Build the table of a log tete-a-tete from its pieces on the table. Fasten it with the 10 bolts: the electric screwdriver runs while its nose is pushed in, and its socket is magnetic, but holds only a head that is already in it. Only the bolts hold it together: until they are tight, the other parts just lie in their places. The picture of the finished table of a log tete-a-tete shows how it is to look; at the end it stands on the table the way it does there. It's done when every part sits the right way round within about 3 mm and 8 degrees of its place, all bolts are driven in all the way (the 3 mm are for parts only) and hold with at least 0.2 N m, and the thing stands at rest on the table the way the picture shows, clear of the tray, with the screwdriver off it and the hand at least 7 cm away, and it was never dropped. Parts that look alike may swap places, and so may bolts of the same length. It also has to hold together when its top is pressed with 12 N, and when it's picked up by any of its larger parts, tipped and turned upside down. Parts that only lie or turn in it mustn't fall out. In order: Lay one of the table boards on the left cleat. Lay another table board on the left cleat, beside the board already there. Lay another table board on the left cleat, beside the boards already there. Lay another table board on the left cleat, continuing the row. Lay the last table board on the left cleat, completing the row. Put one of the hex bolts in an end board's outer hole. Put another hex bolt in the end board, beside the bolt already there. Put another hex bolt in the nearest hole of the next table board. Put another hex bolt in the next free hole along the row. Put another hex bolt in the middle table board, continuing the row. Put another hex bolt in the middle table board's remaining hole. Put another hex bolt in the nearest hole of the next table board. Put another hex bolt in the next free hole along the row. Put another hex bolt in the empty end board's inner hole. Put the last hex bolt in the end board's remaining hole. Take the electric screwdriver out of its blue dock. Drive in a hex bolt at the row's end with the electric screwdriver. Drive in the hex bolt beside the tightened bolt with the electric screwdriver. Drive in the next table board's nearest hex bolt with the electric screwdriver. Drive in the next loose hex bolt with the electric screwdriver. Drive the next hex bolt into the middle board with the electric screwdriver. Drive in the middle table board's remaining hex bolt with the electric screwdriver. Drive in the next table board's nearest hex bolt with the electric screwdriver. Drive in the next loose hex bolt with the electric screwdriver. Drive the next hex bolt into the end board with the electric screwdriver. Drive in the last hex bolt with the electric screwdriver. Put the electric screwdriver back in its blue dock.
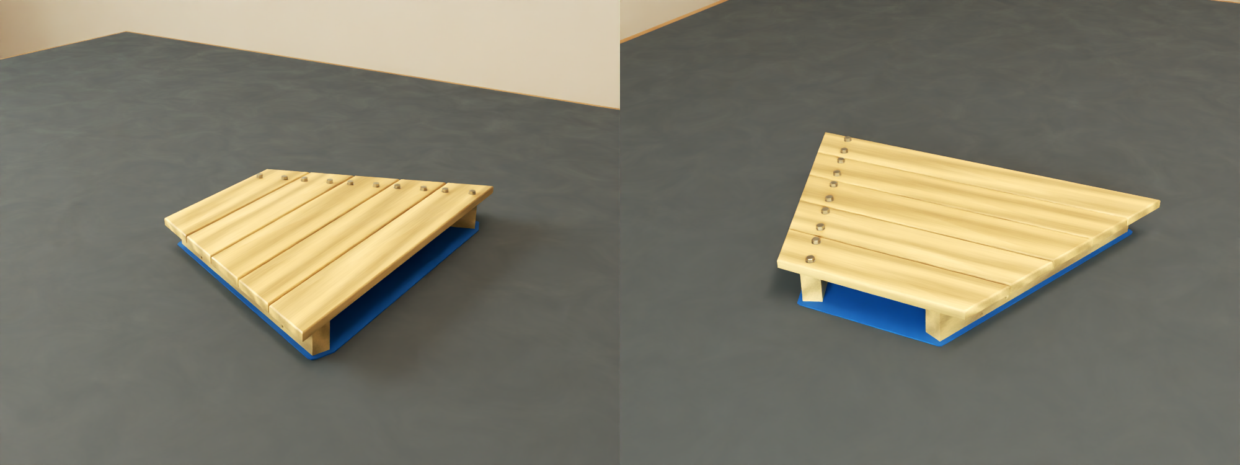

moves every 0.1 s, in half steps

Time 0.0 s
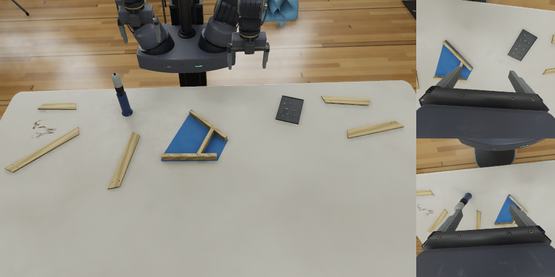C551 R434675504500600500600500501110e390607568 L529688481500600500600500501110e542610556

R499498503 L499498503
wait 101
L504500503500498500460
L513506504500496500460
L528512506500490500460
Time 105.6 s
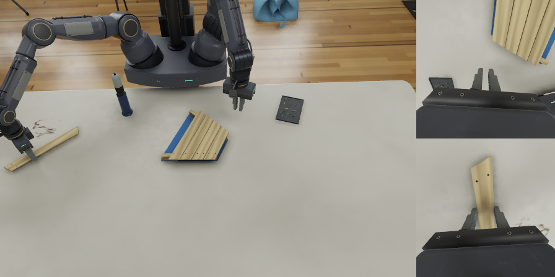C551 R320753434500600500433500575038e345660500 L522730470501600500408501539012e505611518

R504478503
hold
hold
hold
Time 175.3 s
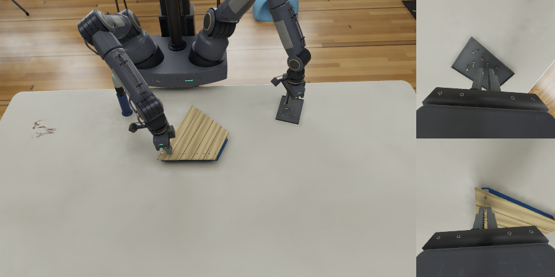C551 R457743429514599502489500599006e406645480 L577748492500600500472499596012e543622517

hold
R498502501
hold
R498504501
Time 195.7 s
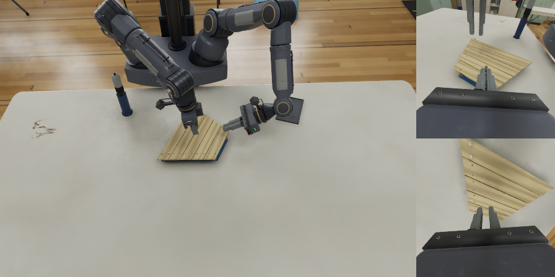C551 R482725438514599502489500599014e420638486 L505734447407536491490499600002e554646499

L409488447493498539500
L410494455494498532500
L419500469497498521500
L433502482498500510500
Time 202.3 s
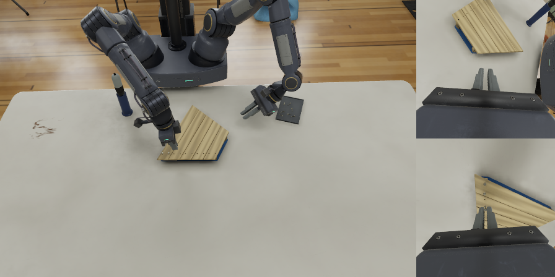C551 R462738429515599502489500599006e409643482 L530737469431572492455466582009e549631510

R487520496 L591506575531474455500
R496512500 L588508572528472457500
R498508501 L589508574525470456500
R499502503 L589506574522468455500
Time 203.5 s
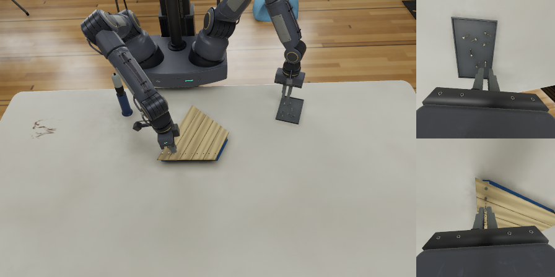C551 R462741429515599501489500599006e408645480 L575747502500600501406500534009e540619519

L498512501
hold
hold
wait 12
R498500501
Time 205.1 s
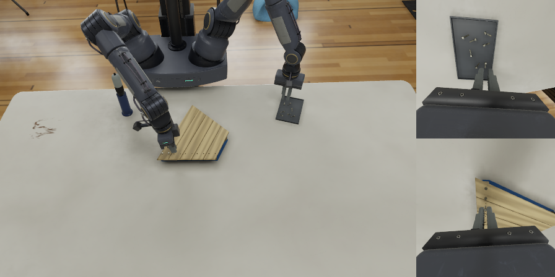C551 R462741429515599501489500599006e408645480 L575748502500600501406500533009e541620518

R498504501
R497508504
R497510504
R497508504
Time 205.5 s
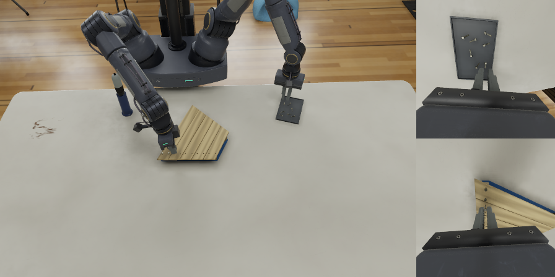C551 R462743429515599502489500599006e408645480 L575748502500600501406500533009e541620518

R499506503
hold
R498502501
hold
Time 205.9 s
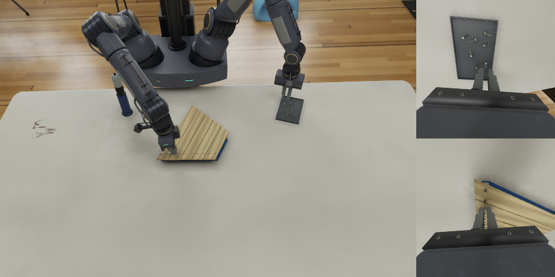C551 R462744429515599501489500599006e409646480 L575748502500600501406500533009e541620518

hold
R499500503
R499502503
hold
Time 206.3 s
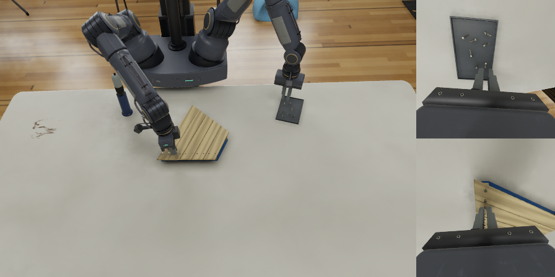C551 R462744429515599501489500599006e409646480 L575748502500600501406500533009e541620518

R498502501
R498504501
R499506503
hold
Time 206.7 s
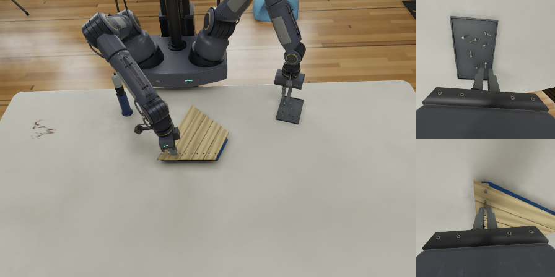C551 R462746429515599501490500599006e409647479 L575748502500600501406500533009e541620518

hold
hold
hold
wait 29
L499500503
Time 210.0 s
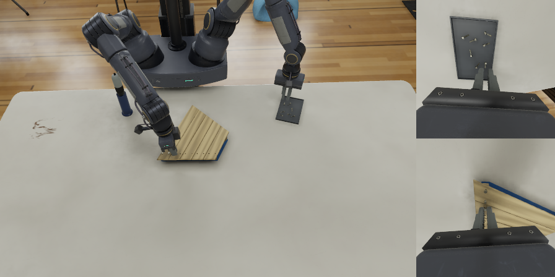C551 R462746429515599501489500599006e409647479 L575748502500600501406500533009e541620518

L499504503
L499508503
L501510502
L501510502
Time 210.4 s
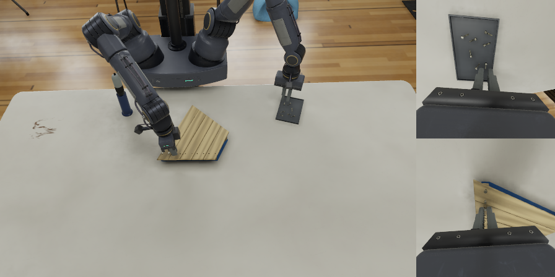C551 R462746429515599501489500599006e409647479 L575750502500600501406500533009e542621517

L501510502
L501508502
L498506501
L498506501
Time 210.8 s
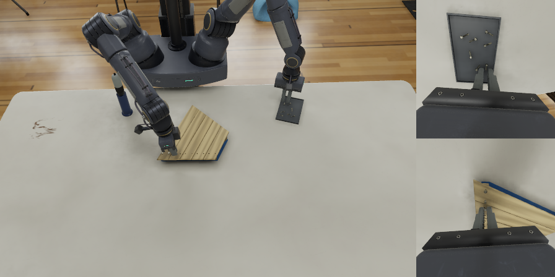C551 R462746429515599501489500599006e409647479 L576752502500600501406500533009e543623515

L499508503
L499506503
L499504503
L498502501
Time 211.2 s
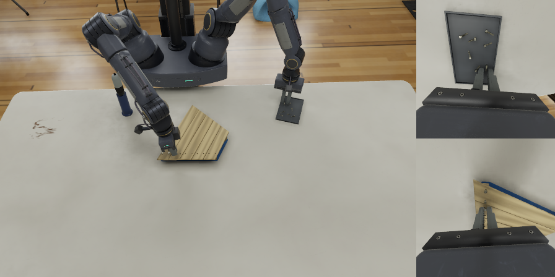C551 R462746429515599501489500599006e409647479 L576754502500600501406500533009e544624515

L498502501
L498502501
L498502501
L498502501
L498504501
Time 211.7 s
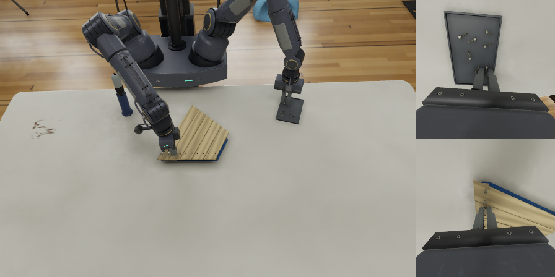C551 R462745429515599501489500599006e409647479 L576754502500600500406500533009e545624514

L498498501
hold
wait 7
R498498501500500500515 L499498503500500500491
R498498501500500500504
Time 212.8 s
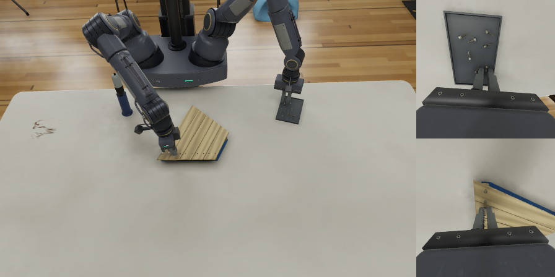C551 R462745429515599501489500599006e409647479 L576754502500600501406500533009e545624514

L498500501
hold
hold
hold
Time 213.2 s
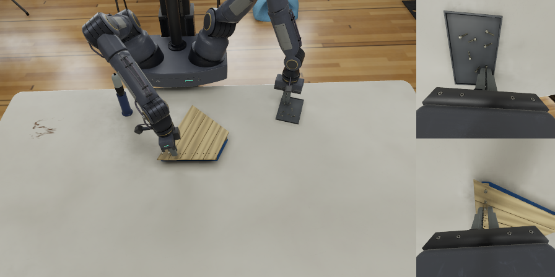C551 R462745429515599501489500599010e409647479 L576754502500600501406500533002e545625514

hold
hold
hold
hold
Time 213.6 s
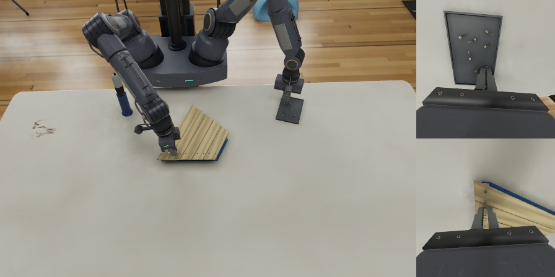C551 R462745429515599501489500599010e409647479 L576754502500600501406500533002e545625514

L498498501
R498496501 L496492502
R498492501 L496484502
R499478503 L496470502
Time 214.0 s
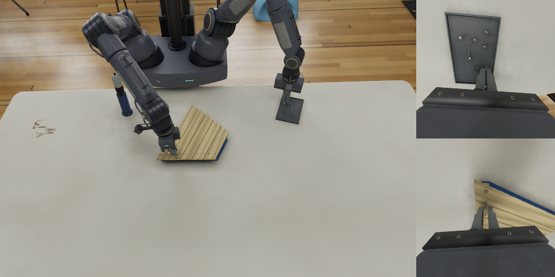C551 R462745429515599502489500599010e409646479 L575752502500600501406500533002e544624515

R500464504500500500504 L496458500498502501500
R510452511 L481452489497506508500
R524444517 L466454477498512514500
R544444525 L449468461496520524500
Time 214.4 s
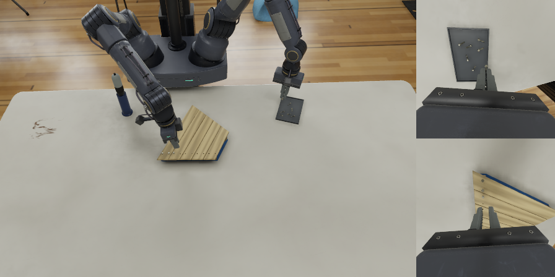C551 R466734431515599501490500599014e409642482 L570743498492600499408493540002e539618520

R560448530 L433480446492526533500
R566460534 L419488438488530539500
R564470533 L412488432485532541500
R547482526 L410490431480532541500
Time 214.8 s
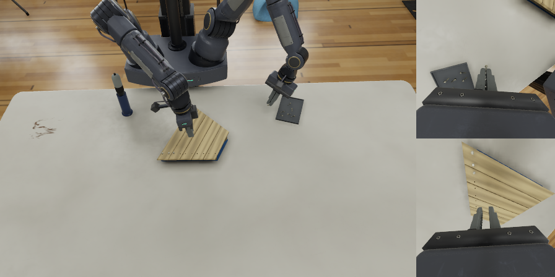C551 R478727437514599501490500599014e417638486 L556741487468595497422475557002e542620519

R529486517 L408490432479532542500
R511492508 L409490434478530540500
R503496505 L408488432476528541500
L410490433471524541500
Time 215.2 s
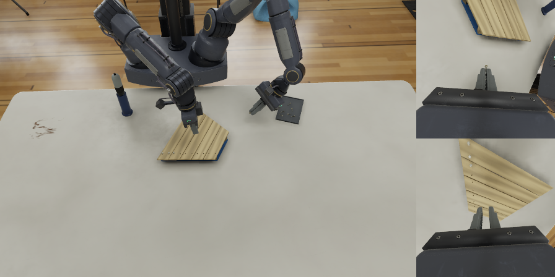C551 R482725439515599501490500599014e419637487 L533738471437577494450465579002e547627513

L411490435470524542500
L415488438469522540500
L415484438468520539500
L413484434465516538500
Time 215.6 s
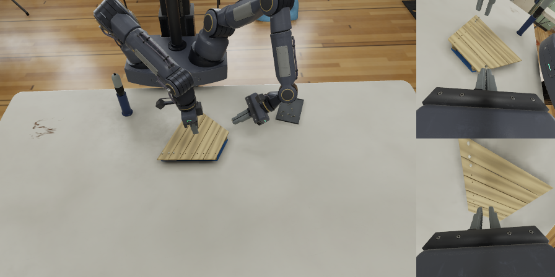C551 R482725439515599502490500599014e419637487 L515736457416553492474473593002e552638505

L413486434463514539500
L415488433463512539500
L418488438464510536500
L420490448471506530500
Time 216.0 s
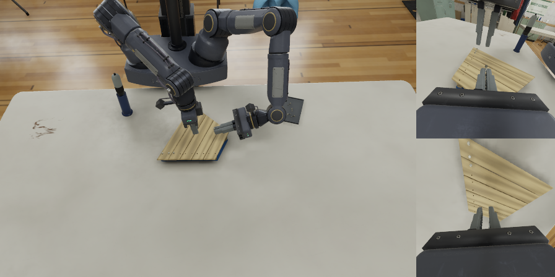C551 R482725439515599502490500599014e419637487 L497733444404525490488493599002e555652496

L422496461478504522500
L434500475487502513500
L445502488494500505500
L462502495
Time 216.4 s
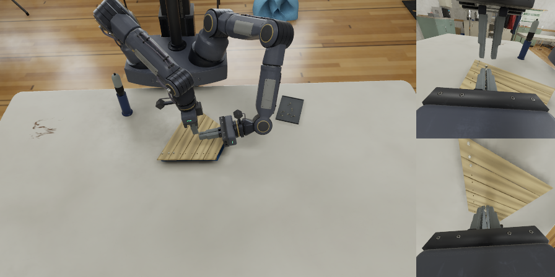C551 R482725439515599502490500599014e419637487 L485733439402515490490500599002e553661490

L472500498
L487500500
hold
L499500503498500501500
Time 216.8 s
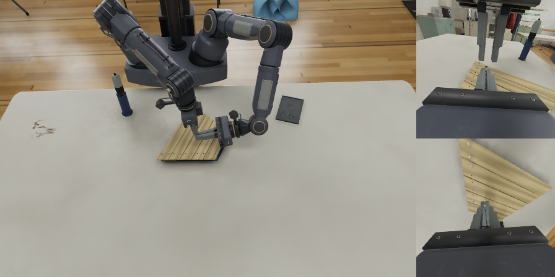C551 R482725439515599502490500599014e419637487 L481733439402515490490500599002e552661489

hold
hold
L498498501
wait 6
R498506501
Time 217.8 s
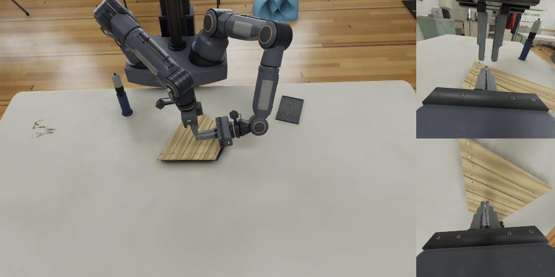C551 R482725439515599502490500599014e419637487 L481734439402515490490500599002e552661489

R499514503
R501520502
R503522501
R500516500
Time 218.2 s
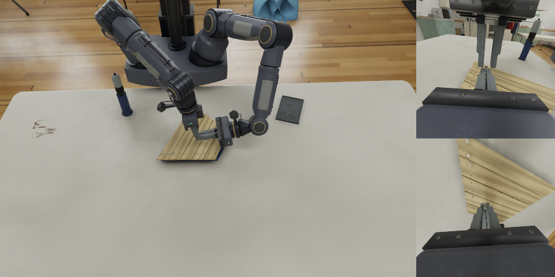C551 R483729439515599502489500599014e420639486 L481734439402515490490500599002e552661489

R498508501
hold
hold
R499498503499500498486
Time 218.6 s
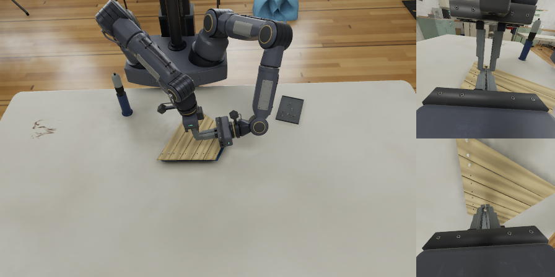C551 R483731439515599502490500599014e420640485 L481734439402515490490500599002e552661489

hold
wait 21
L498498501500500500514
L498498501500500500508
hold
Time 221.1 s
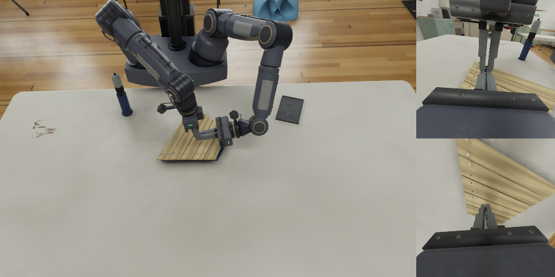C551 R483731439515599501490500599006e420639485 L481734439402515490490500600002e552661489

hold
hold
hold
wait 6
L501498502
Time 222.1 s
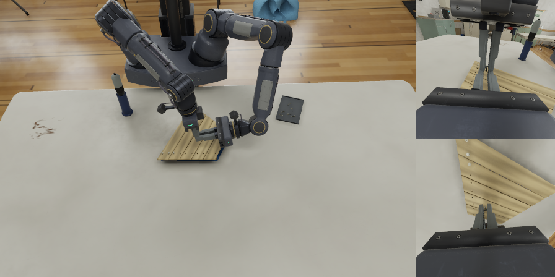C551 R483731439515599501490500599006e420639485 L481734438402515490490500599009e552661489

L506498504
L515496504
L530494505499500498500
R496500500 L543492510496500496500
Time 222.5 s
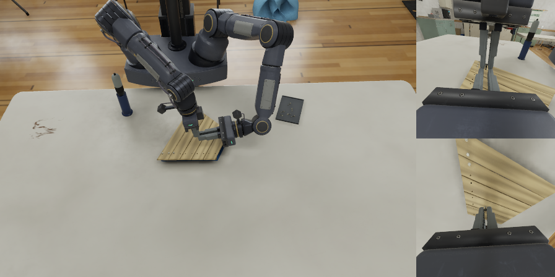C551 R483731439515599501490500599006e420639485 L485733439402515490490500599009e553661490

R489500496 L554494518486502489500
R481504489 L564498528475506481500
R465512480 L569500539461512471500
R451520473 L569502548452516462500
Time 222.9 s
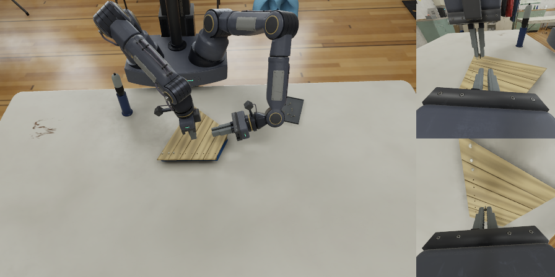C551 R480731437515599501489500599006e418640484 L497733443403523490493515599009e557654497

R444522470 L571504552447522457500
R450524471 L574508554444526456500
R464528478 L574510554444532456500
R479528486 L573510555449536456500
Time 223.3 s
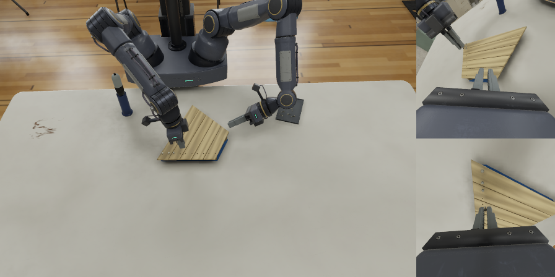C551 R470737431515599502490500599006e413644481 L513734453413548491519551584009e559643507

R487520493 L576506558451540455500
R495512498 L574504559453542456500
L573504557456546457500
L573506555461550457500
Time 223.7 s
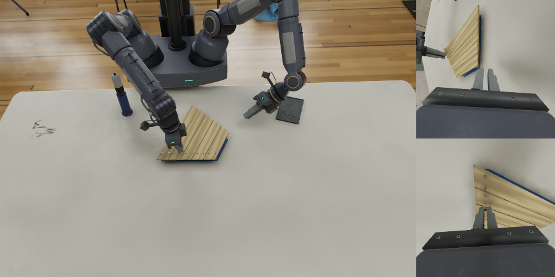C551 R468741429515599501489500599006e412646480 L532736466431572493563564544009e559633518

L574504554465552457500
R499498503 L575504556468556458500
L575506556471558461500
L577508555475558459500
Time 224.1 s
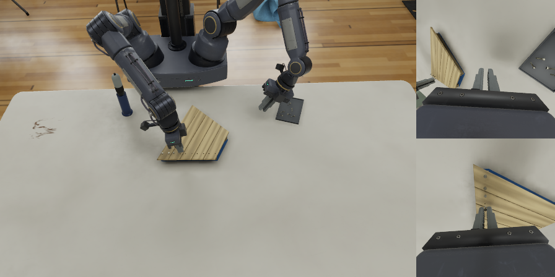C551 R468741429515599501490500599006e412646480 L548738478453588496588547497009e557626527

L578506557479562459500
L573502557485562461500
L573500557487564462500
L572500554493562463500
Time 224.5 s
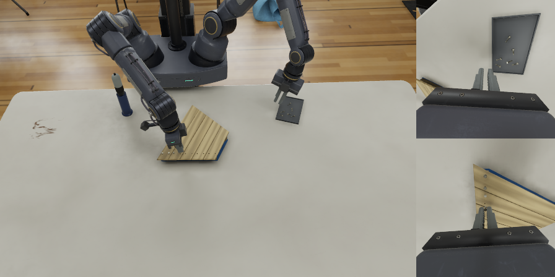C551 R468741429515599501490500599006e412646480 L564739488476597498587521456009e554621535

L564510546497554468500
L552522537498544474500
L535532525500530482500
L518534513502516490500
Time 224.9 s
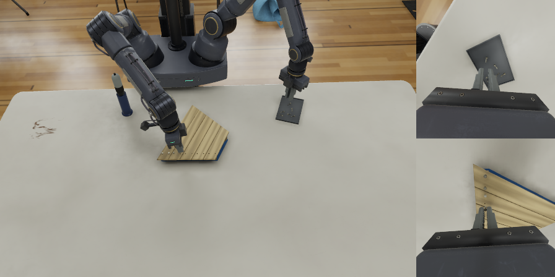C551 R468741429515599501490500599006e412646480 L578743497498600500566501425009e554621536

L506528508
L500516504
L497506504
L496500502499500498500
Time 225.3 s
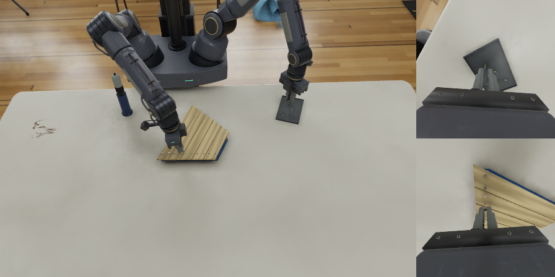C551 R468741429515599501490500599006e412646480 L579748498499600501563501423009e556623534

L498498501
hold
hold
hold
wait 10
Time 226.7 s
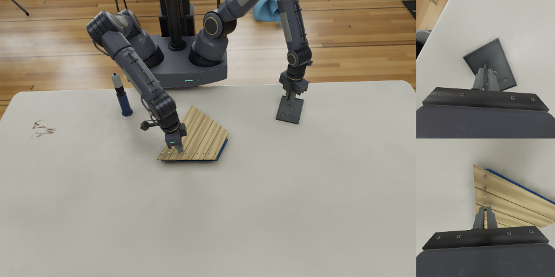C551 R468741429515599501490500599006e412646480 L579748498500600501563500423009e556623534

R498502501
R496506500
R496510500
R496508502
